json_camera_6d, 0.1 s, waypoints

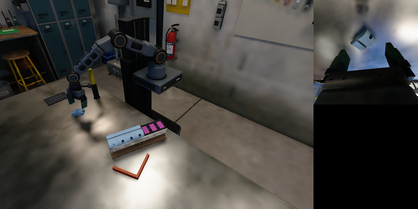R -507 -5 1027, -9 87 49, 92 26 -30, 94. Base. Camera 1476, 2 -79 -62
{"arm": {"position": [-0.507, -0.005, 1.027], "rotation": [0.388, -0.420, 0.821, 0.918, 0.262, -0.299], "gripper": 0.094}, "base": [0.000, 0.000, 0.000]}

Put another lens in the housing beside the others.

{"arm": {"position": [-0.509, -0.002, 1.028], "rotation": [0.315, -0.415, 0.853, 0.945, 0.216, -0.244], "gripper": 0.094}, "base": [-0.001, 0.000, -0.001]}
